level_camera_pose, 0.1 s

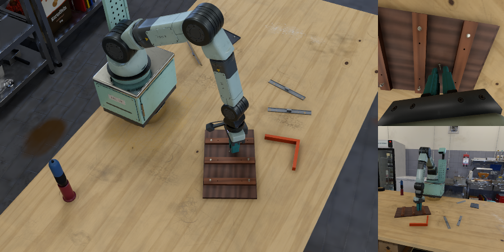R 80 1436 1085, 0 100 0, -26 0 96, 13. Camera 1465, -5 77 64, 100 6 0
R520859521500600500474500596013

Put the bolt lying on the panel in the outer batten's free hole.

R521856522501600500474500596010
